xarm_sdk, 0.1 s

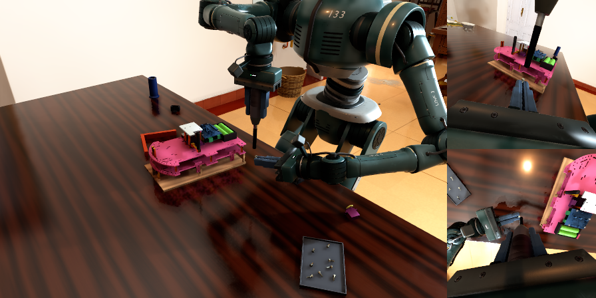R 437 77 245, -1 0 -100, 34 -94 0, 32. L 432 95 97, 33 -92 -21, -94 -34 0, 2. Base. Camera 1031 685 634, -53 -67 -51, -78 62 0
right.set_servo_cartesian([437.3, 76.6, 245.5, -179.8, 0.3, 19.8])
right.set_gripper_position(244)
left.set_servo_cartesian([431.9, 94.9, 96.9, -179.8, -77.9, -70.5])
left.set_gripper_position(13)
base.move(0.0, 0.0, 0.0)

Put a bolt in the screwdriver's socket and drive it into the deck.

right.set_servo_cartesian([437.2, 76.7, 246.3, -179.8, 0.3, 19.8])
right.set_gripper_position(2)
left.set_servo_cartesian([434.0, 89.0, 99.6, -179.8, -77.8, -70.5])
left.set_gripper_position(1)
base.move(-0.1, -0.2, 0.0)
